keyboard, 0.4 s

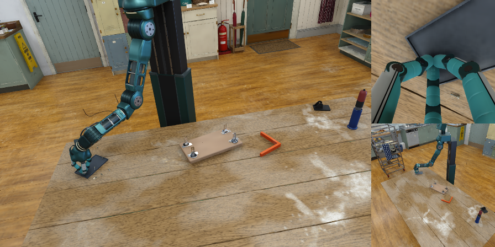R -609 849 905, -21 98 -1, 98 21 0, 0, tips 0 -8 154, 7 4 154, -6 4 154. Base. Camera 870, -6 56 82, 99 11 0

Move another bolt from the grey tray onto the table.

> z6 thumb 0 13 -8 index -15 -9 -11 middle 16 -10 -12
